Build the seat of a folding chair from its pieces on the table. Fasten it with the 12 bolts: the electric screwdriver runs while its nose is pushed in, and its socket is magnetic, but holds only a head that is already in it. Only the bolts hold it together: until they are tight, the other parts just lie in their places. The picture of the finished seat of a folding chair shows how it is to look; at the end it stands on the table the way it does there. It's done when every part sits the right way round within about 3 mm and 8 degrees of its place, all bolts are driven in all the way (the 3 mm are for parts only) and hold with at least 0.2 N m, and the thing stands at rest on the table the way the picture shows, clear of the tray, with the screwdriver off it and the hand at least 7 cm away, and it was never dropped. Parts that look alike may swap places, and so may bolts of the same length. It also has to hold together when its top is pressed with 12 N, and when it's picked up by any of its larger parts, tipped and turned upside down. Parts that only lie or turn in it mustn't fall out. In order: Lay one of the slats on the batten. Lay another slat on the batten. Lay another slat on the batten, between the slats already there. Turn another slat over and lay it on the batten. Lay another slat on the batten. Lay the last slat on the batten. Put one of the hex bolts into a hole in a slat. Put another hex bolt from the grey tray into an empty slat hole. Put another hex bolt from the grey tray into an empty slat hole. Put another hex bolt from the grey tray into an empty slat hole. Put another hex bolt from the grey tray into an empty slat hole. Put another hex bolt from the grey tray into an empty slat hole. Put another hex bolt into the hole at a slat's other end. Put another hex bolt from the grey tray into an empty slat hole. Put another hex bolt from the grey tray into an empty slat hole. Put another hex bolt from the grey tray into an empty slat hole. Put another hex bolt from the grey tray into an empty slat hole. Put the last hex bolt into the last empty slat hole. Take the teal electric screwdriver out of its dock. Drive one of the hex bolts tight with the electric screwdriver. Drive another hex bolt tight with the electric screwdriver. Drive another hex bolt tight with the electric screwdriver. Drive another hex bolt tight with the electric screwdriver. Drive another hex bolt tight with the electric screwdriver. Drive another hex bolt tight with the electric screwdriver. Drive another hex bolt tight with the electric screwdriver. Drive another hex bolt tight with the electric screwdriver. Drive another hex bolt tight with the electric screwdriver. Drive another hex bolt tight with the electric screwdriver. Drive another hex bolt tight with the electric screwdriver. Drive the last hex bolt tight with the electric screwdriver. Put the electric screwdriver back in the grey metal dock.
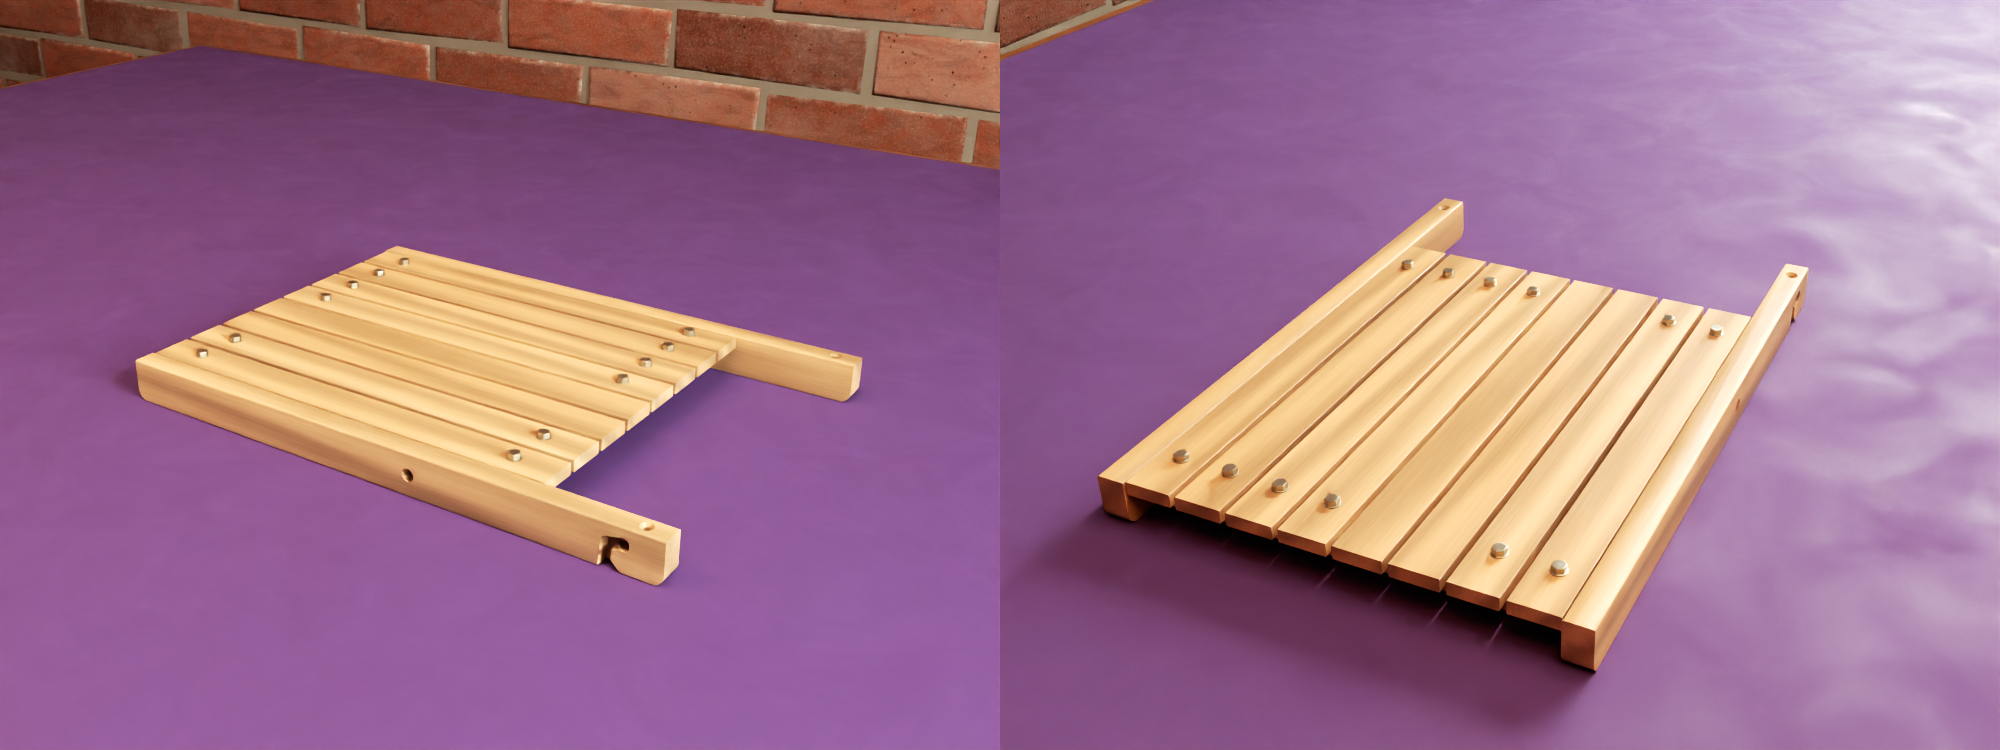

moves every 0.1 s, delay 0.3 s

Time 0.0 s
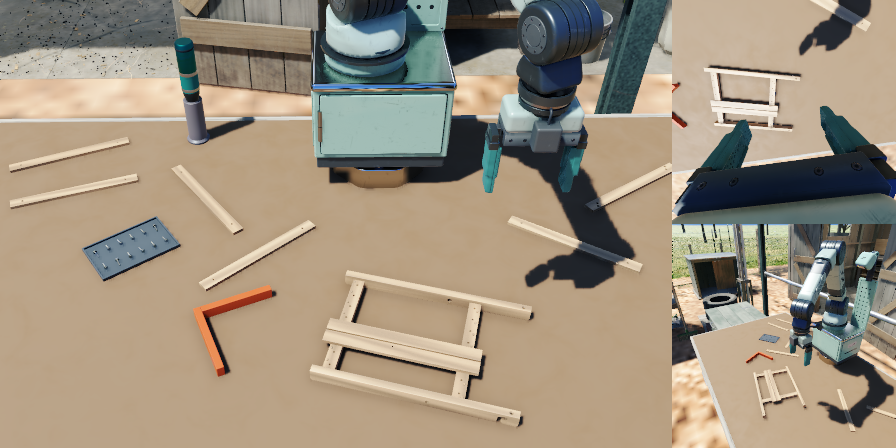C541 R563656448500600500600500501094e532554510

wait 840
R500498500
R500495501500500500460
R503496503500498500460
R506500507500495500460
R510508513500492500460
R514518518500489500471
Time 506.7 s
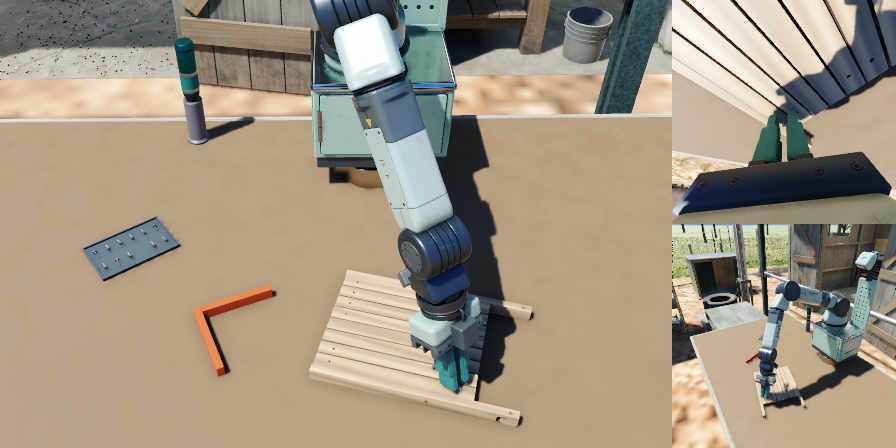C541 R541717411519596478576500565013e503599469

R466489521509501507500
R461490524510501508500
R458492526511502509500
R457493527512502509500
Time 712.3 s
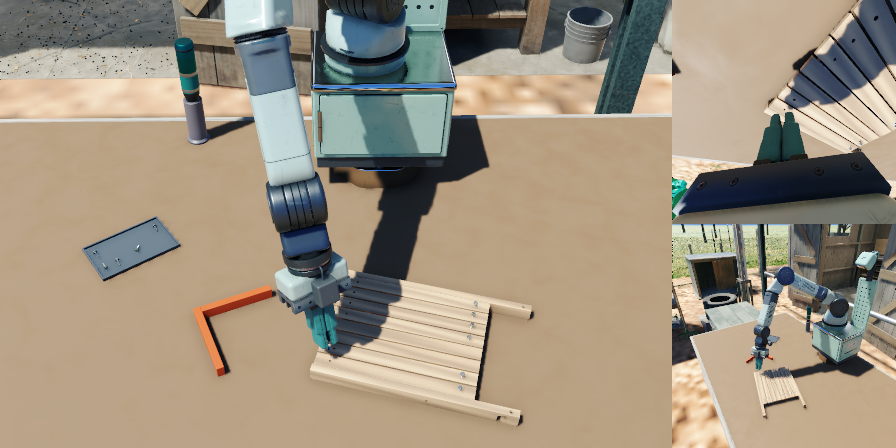C541 R494712424516596476584500554006e473588483

R500504500
R500502500
R500502500
R500502500
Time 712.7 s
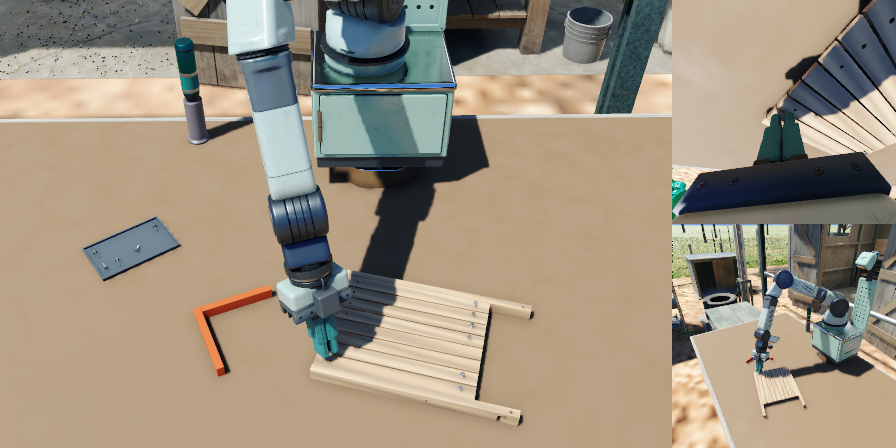C541 R494717425516596476584500554006e473592481

hold
R500501501
R499501501
R499501500
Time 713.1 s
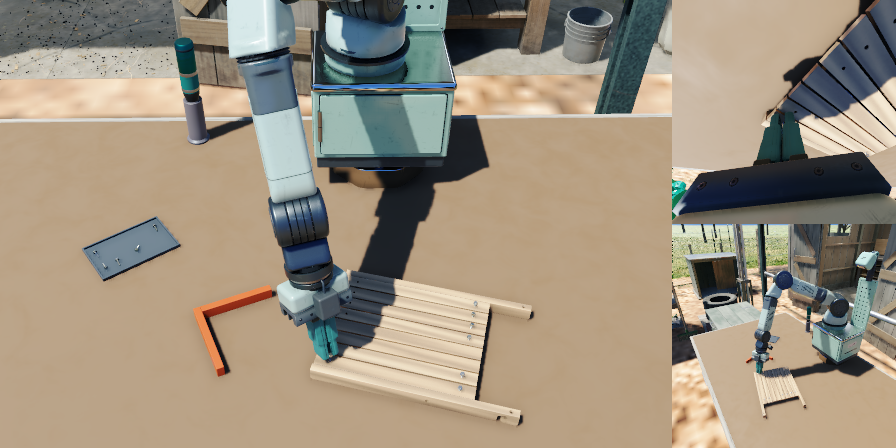C541 R494718425516596476584500554006e473593480

hold
R500500499
R501500499
hold
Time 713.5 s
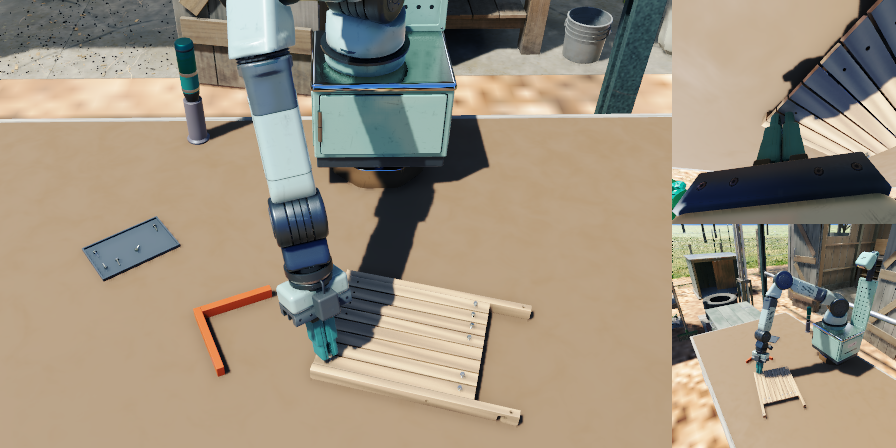C541 R494719425516596475584500554006e473593480

R500501501
hold
hold
hold
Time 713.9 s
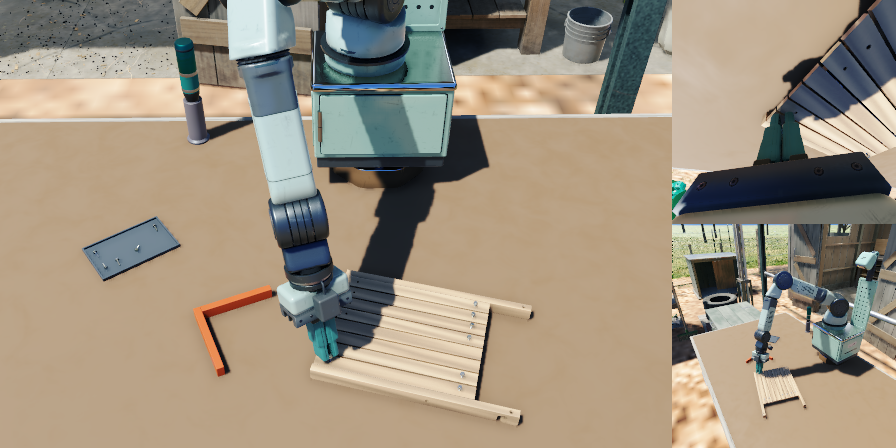C541 R494719424516596476584500554006e473593480

hold
hold
hold
hold
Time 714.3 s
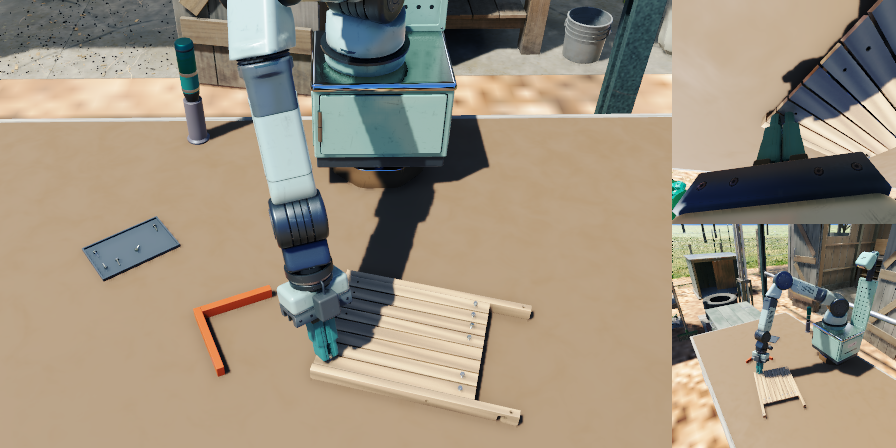C541 R494719425516596476584500554006e473593480

hold
hold
hold
hold
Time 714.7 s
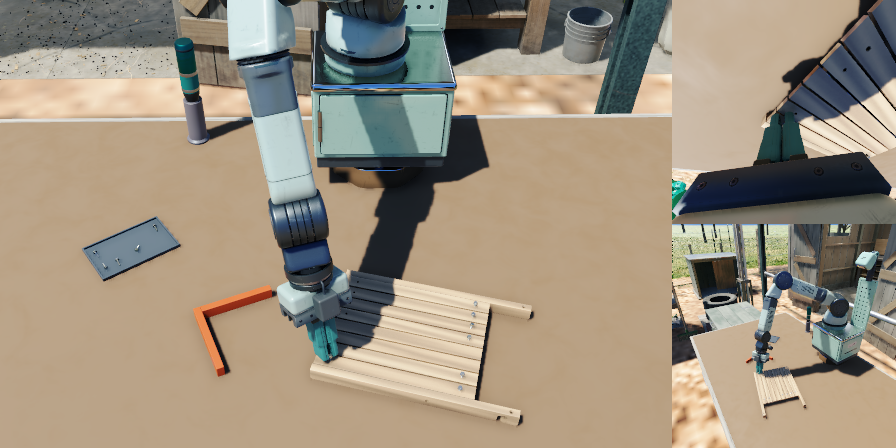C541 R494719425516596476584500554006e473593480

hold
hold
hold
hold
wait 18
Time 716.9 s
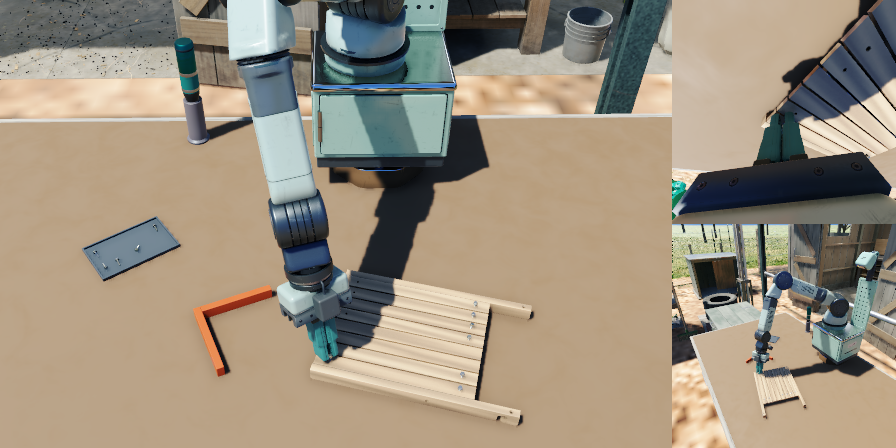C541 R494719425516596476584500554006e473593480

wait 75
R500500500500500500515
R500500500500500500507
hold
hold
hold
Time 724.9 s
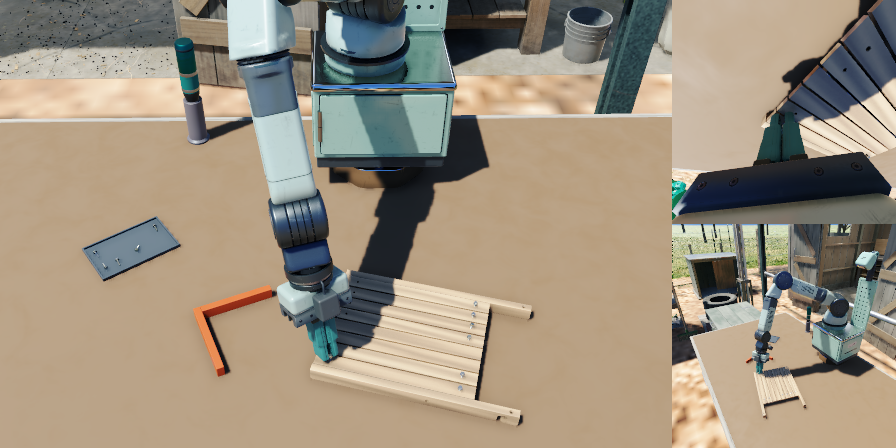C541 R494719425516596476584500554008e473593480

hold
hold
R500498500
R500495500
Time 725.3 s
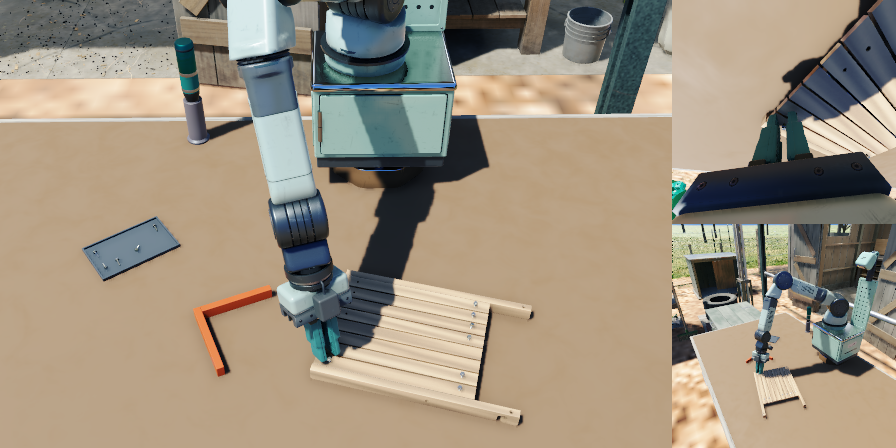C541 R494719425516596476584500554013e473593480

R499491501
R496488503501501501517
R489486508504502502500
R482486514508504504500
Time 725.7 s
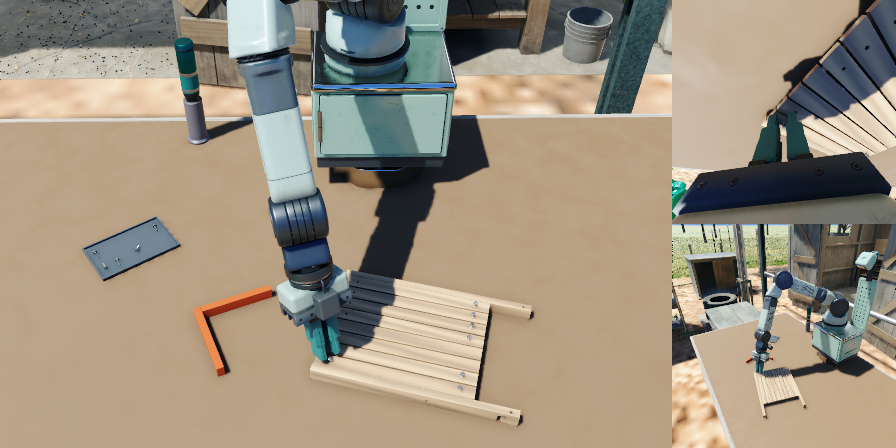C541 R494718425516596475584500554013e473592481

R473486521511506506500
R467487526514507507500
R462489528516508508500
R460491529517508508500
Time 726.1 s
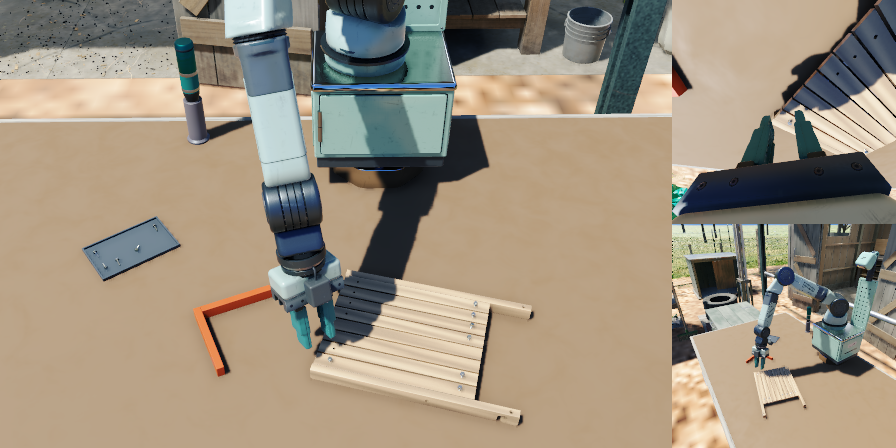C541 R489712428512597481586500551030e473587484

R460494530517508508500
R460496530517509507500e494505500
R460498530518509507500
R460499529518508506500
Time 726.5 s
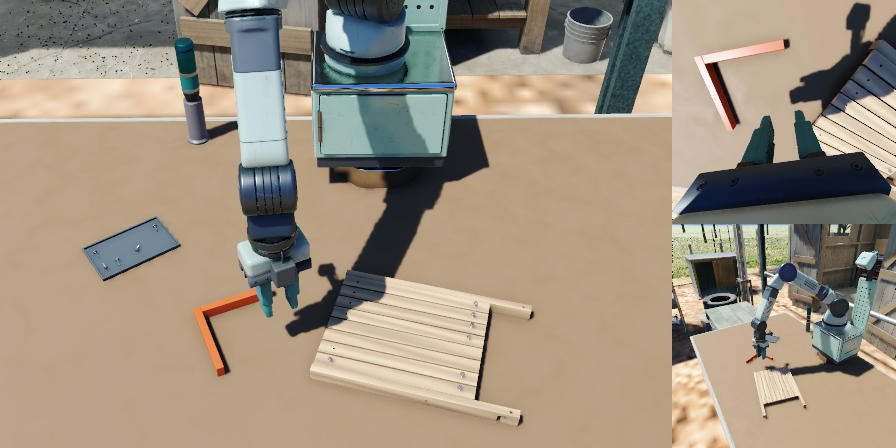C541 R474707440500600502591499541030e474583486

R460498528518508505500
R460498528518508505500
R460498528518508505500
R461499527518508504500
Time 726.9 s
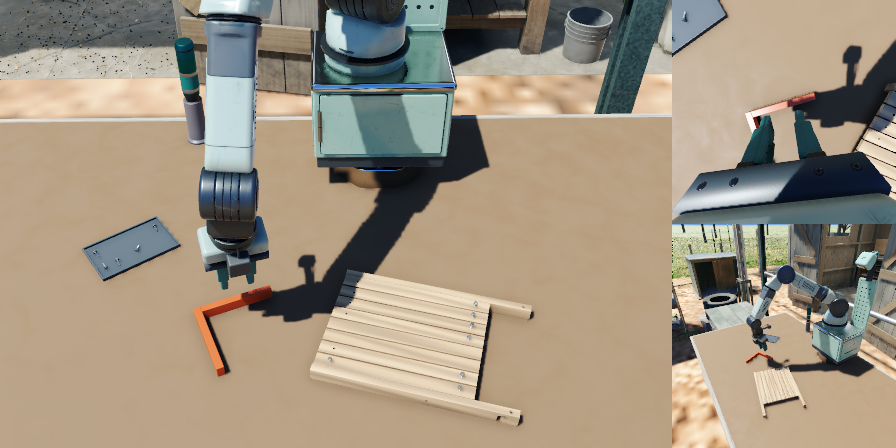C541 R456706453492595529596500529030e471586486

R461500527518508503500
R460502528518508502500
R461505528518508502500
R462508527518508501500
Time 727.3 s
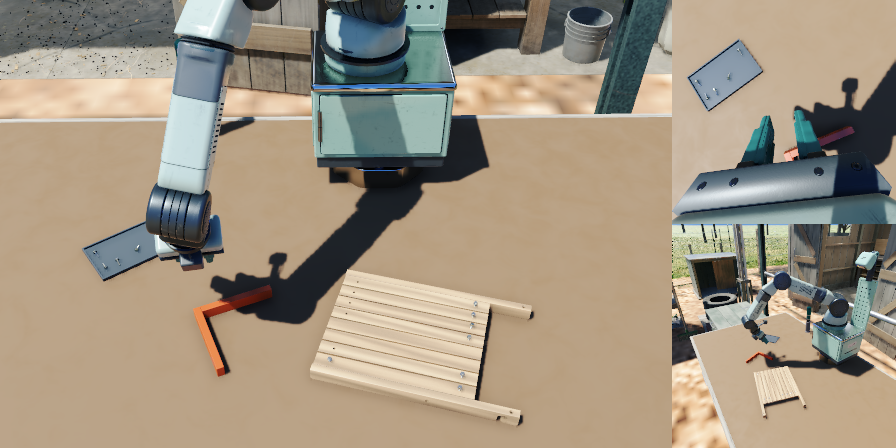C541 R438705465491583554599500516030e466596483

R465511526516507501500
R468514524515507501500
R474515519512505500500
R481515514509503500500
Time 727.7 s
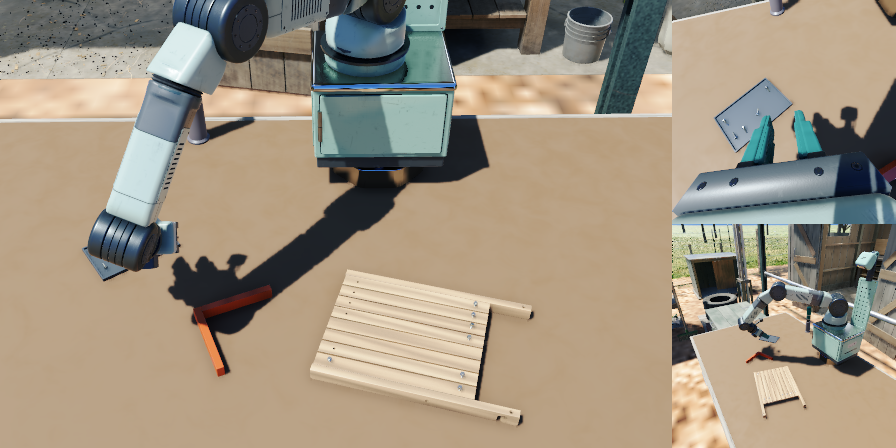C541 R421707477498566575600499504030e458614482

R488512509506502500500
R495509504
hold
hold
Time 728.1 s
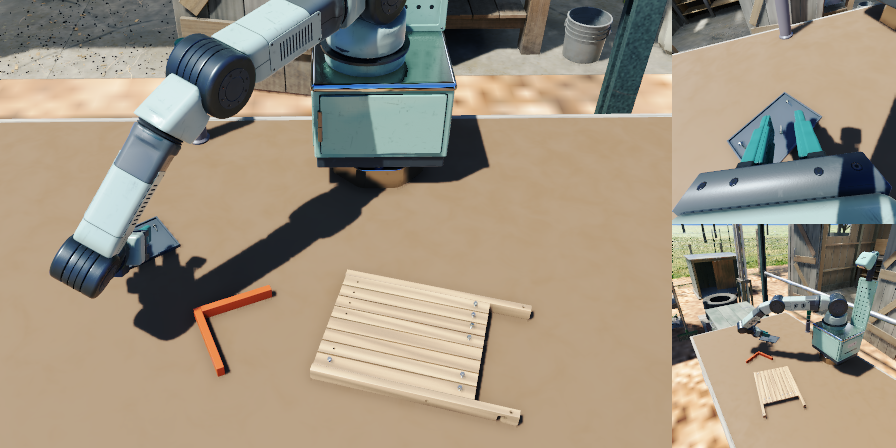C541 R410713485504551586600500495030e452636485

hold
hold
hold
hold
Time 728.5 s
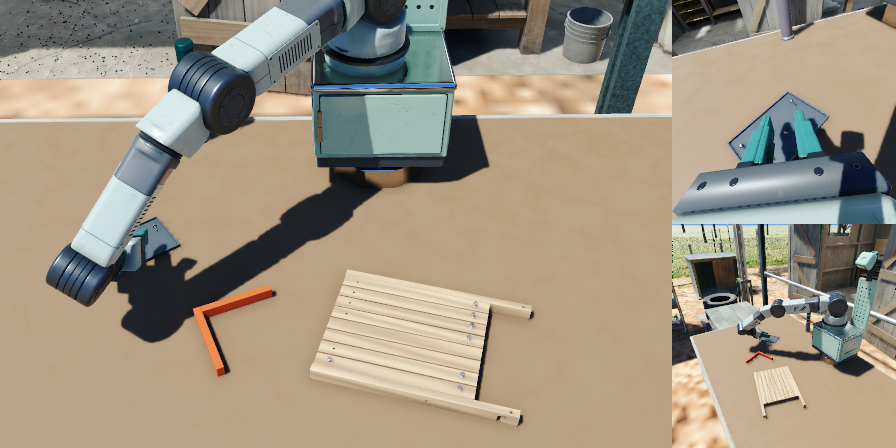C541 R408715486505549587600500494030e452642486

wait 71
R500500500500500500483
hold
hold
hold
R500501500
R500504501500501500500
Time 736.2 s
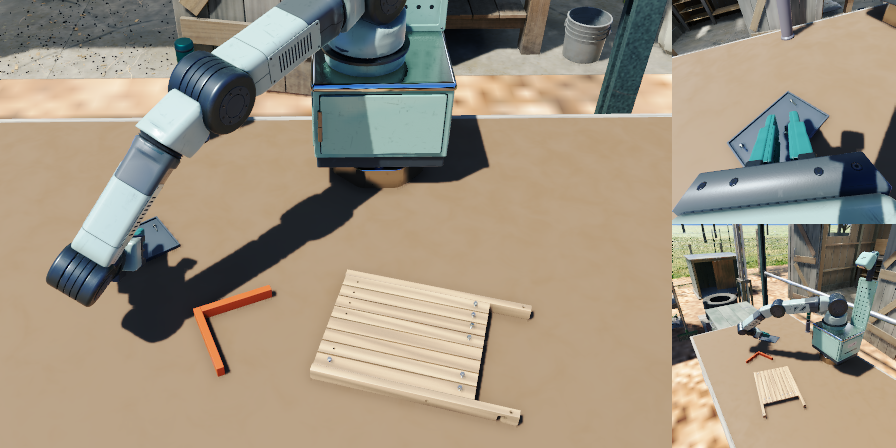C541 R408715486505549587600500495013e452642486

R499507503500502500500
R499510505500503500500
R499511505500504500500
R499511504500503500500
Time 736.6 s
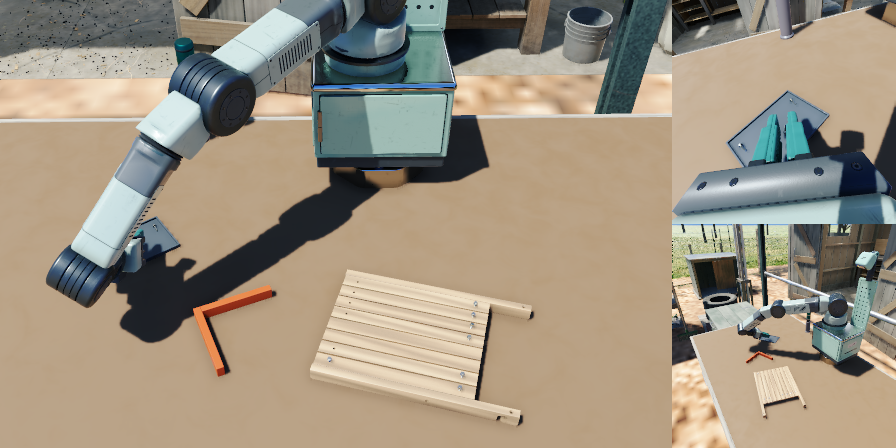C541 R408716487506549587600500494013e452643486

R499508503
R500506502
R500504501
R500502499
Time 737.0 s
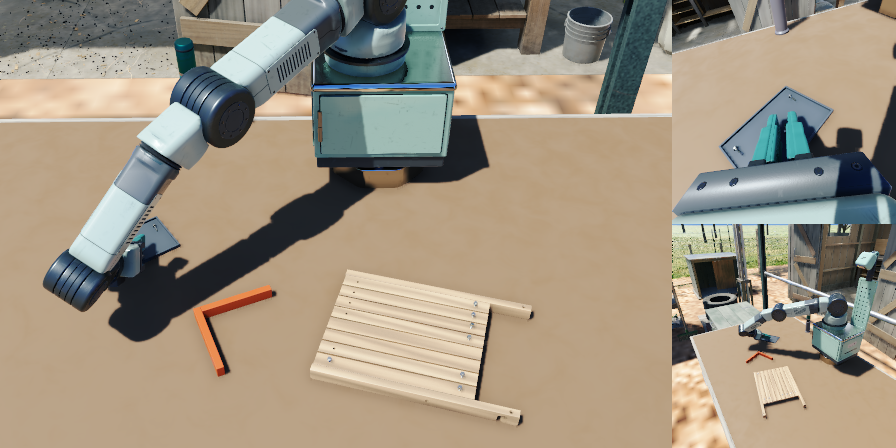C541 R408721489510549587599500489013e451650488

R500502499
R500502500500501500500
hold
hold
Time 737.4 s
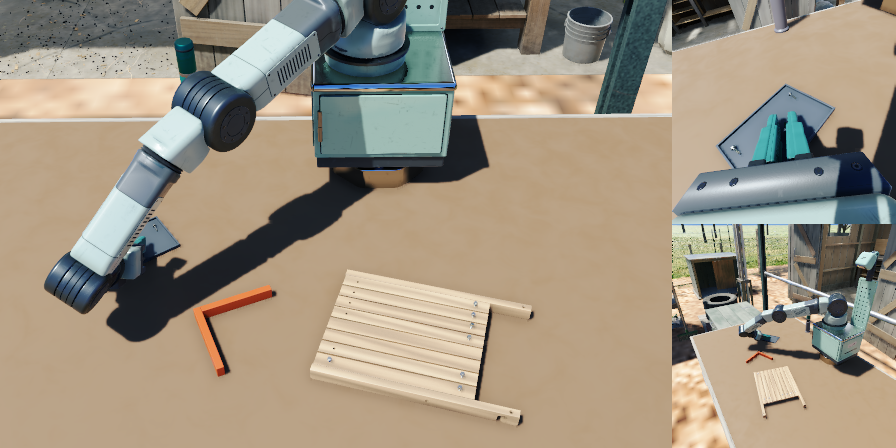C541 R408722489510549587599500489013e451652489

R500502500500500500487
hold
hold
hold
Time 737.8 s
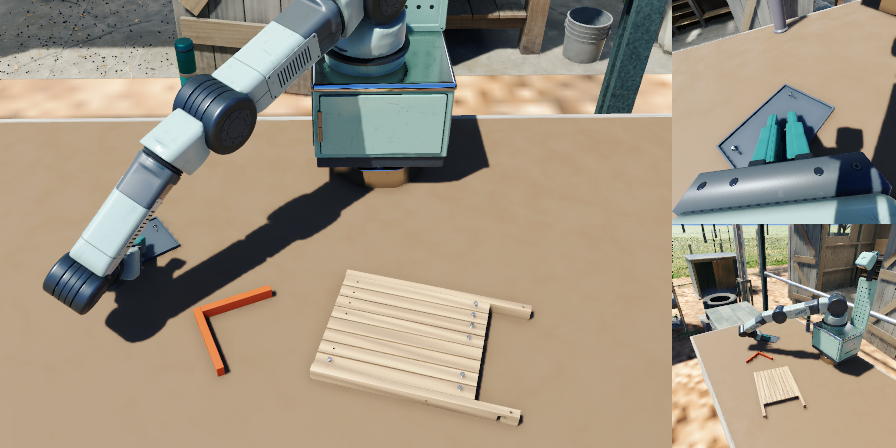C541 R408722489510548587599500488013e451654489

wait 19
R501500500
R501497500
R500493500
R501489499499500500500
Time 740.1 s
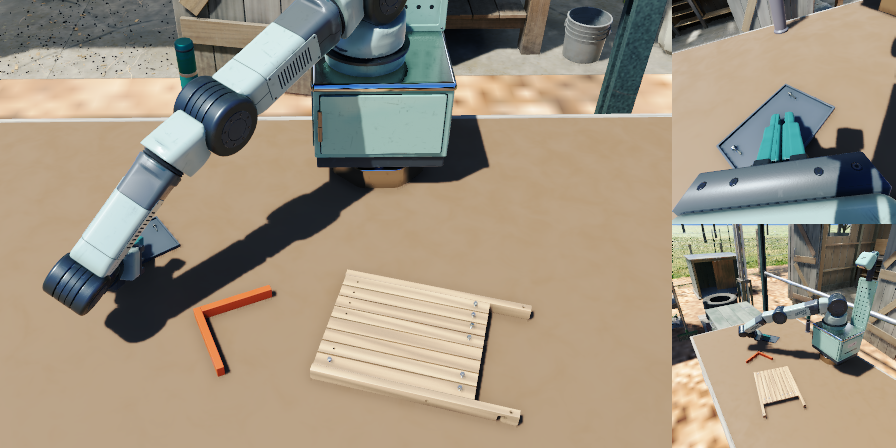C541 R408722489510548587599500488006e451655490

R505485496497499500500
R511481493495498501500
R519480487492497501500e504443492
R526480482489497501500
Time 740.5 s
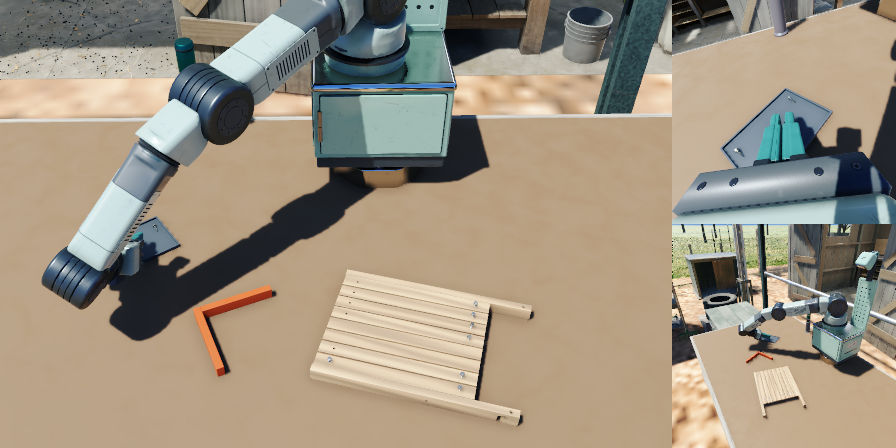C541 R408719488510549586599500489006e450648488

R531481480487497501500
R534482478485496501500
R535486477484495500500
R536490476484495500500
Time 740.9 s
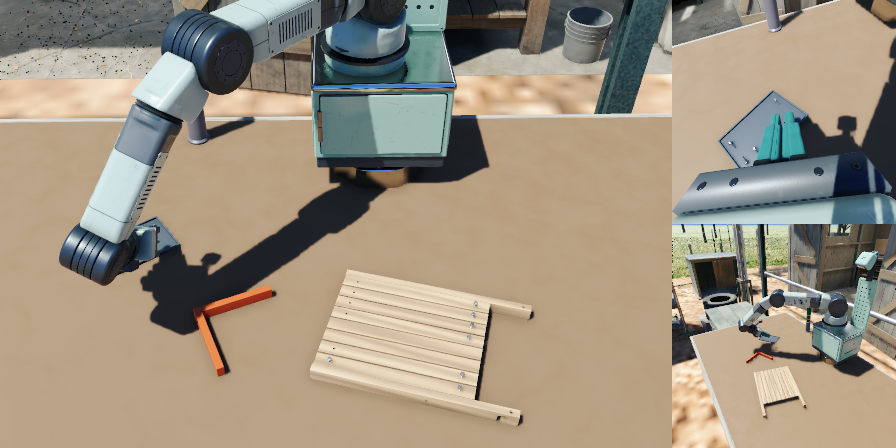C541 R418710482505561579600500493006e452624484

R537494475483495500500
R538496474482495499500
R539498474483495499500
R538499474483495499500
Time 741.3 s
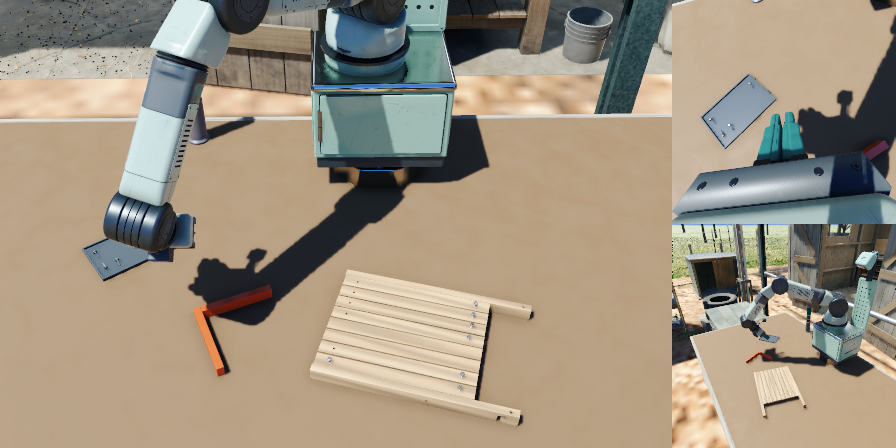C541 R433705472499578563600501501006e460602484

R539500474482495498500
R539500475482495498500
R540500475482495497500
R539500475483495497500
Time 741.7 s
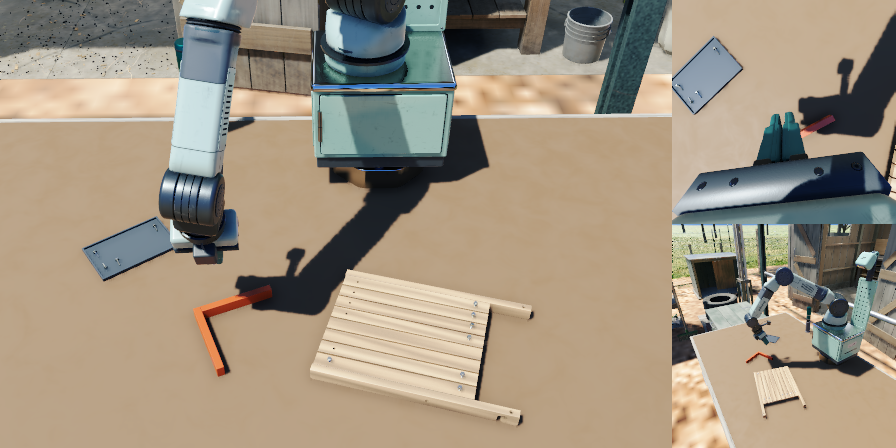C541 R450704461496592540600501509006e468588486

R538501474483495497500
R539502473483494497500
R539503473483494496500
R538504474483495496500
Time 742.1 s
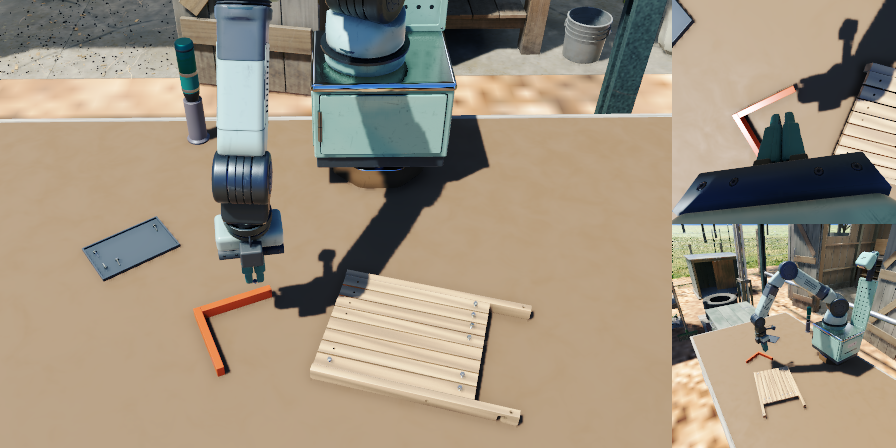C541 R468704450498599514599500517006e474580488

R538505475483495496500
R536507477485495496500
R529508482488496496500
R520509487491498497500
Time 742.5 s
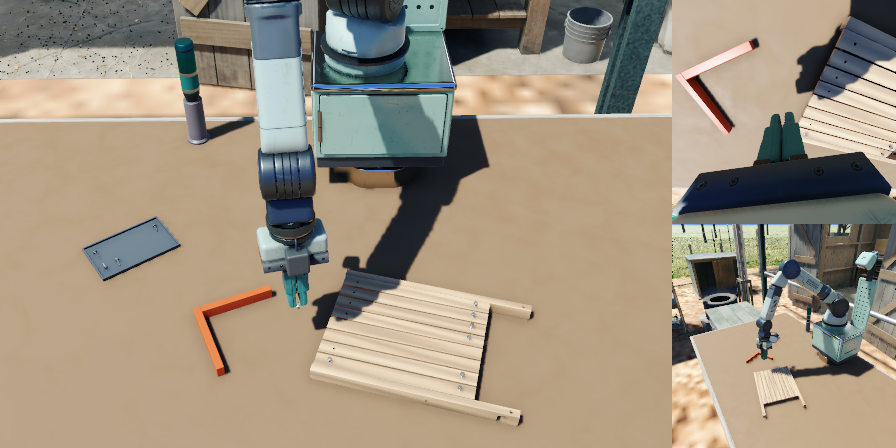C541 R485706438503599489597500525006e480577487

R511508493495499499500
R504506496497499500500
hold
hold
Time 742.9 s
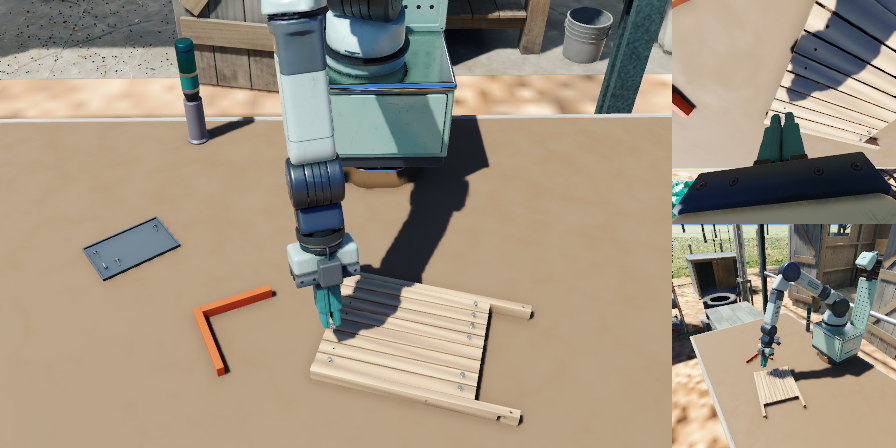C541 R496709431509596473596500529006e485580484

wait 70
R500501500
R500504500
R500508500
R500512500
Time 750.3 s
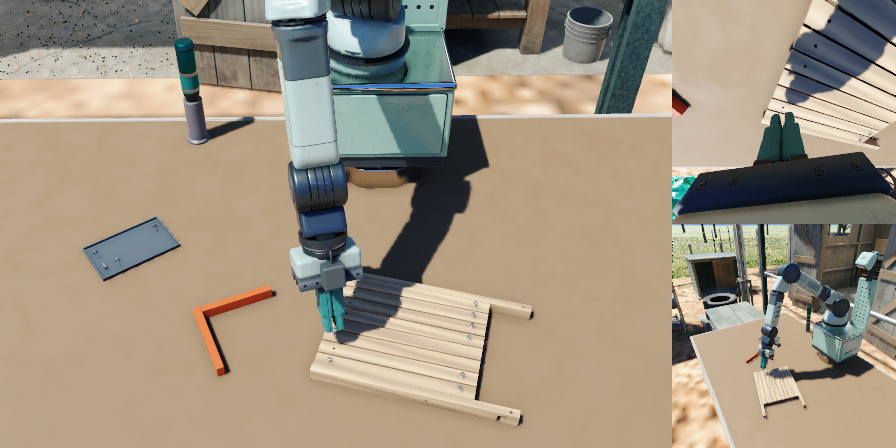C541 R496710431509595472595500530006e486581482

R500514500
R500513500
R500510499
R499505499
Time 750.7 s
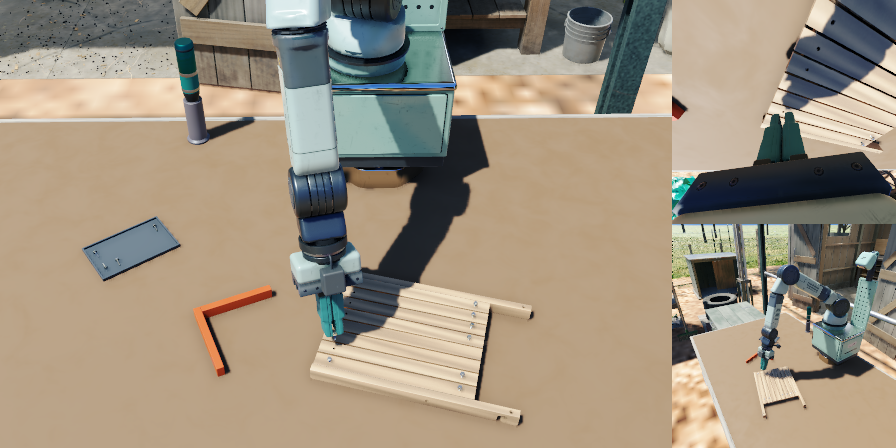C541 R496714431509596472595500530006e486583481

R499503500
R499502501
R500503501
hold
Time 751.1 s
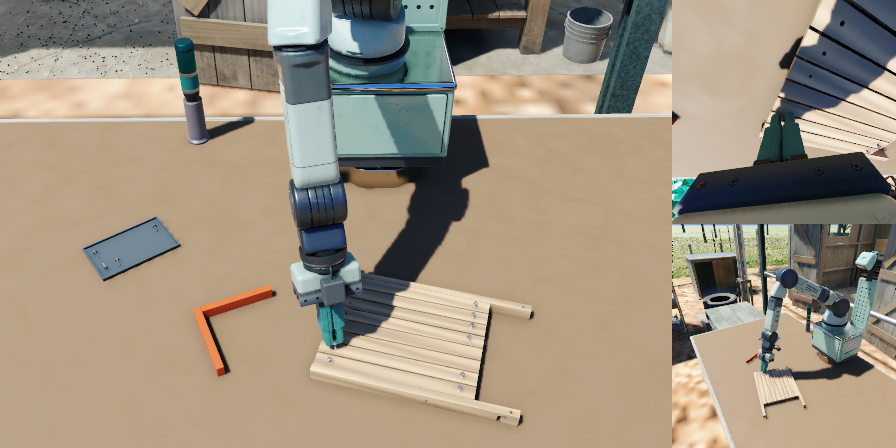C541 R496718430509595472595500530006e487587478

hold
R500500500
R499500500
hold
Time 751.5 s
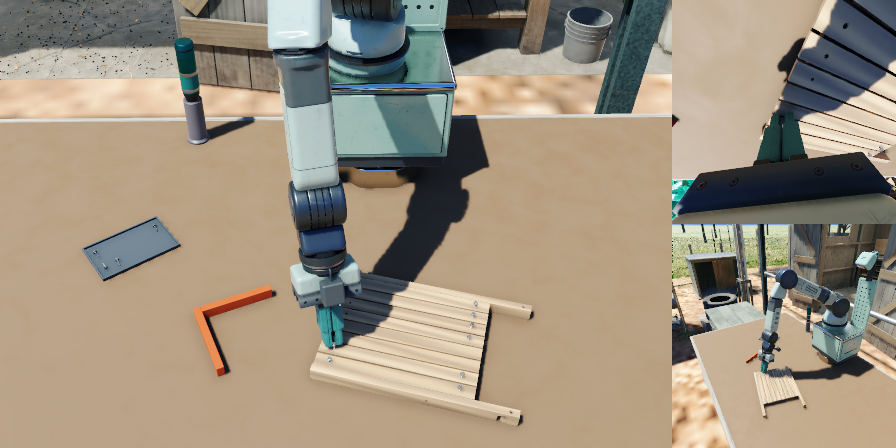C541 R496719431509595472595500530006e487587478

hold
R500500499
hold
R501501499
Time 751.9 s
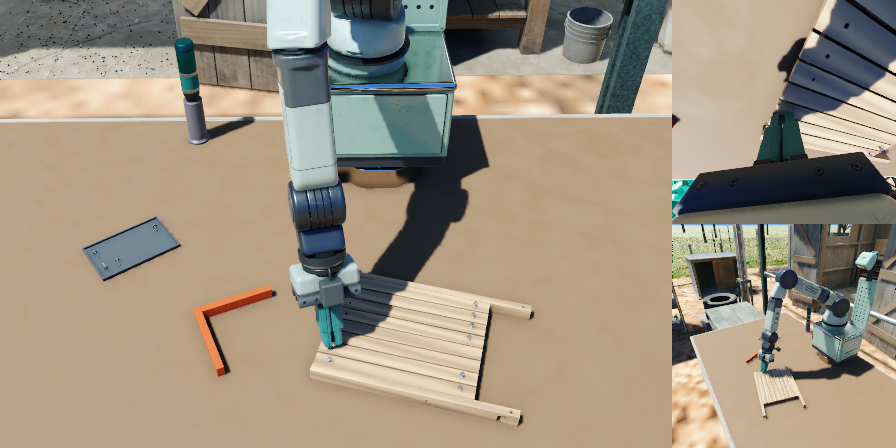C541 R496719431509595472595500530006e486587478

R500502500
hold
hold
hold
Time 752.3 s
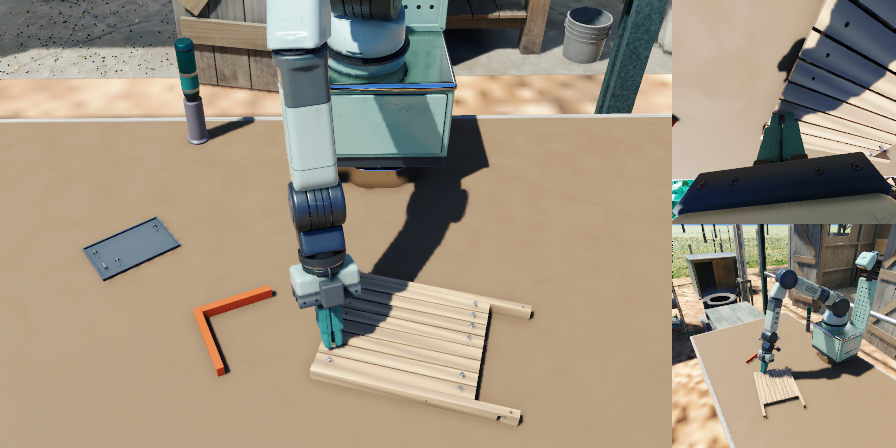C541 R496719430509596472595500530006e487588478

hold
hold
hold
hold
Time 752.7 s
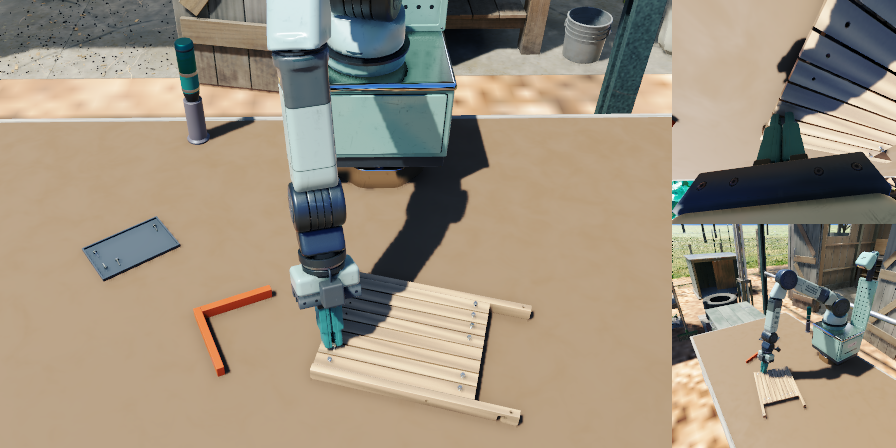C541 R496719430509595472595500530006e486588478

hold
hold
hold
hold
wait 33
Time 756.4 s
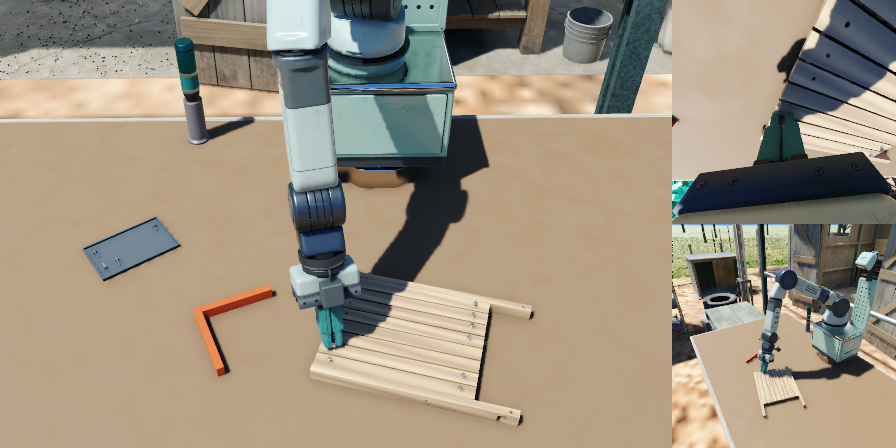C541 R496719430509595472595500530006e486588478

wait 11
R500501500500500500515
R500501500500500500507
hold
hold
R501500500
R501498500
R501495500
R500490500501501500500
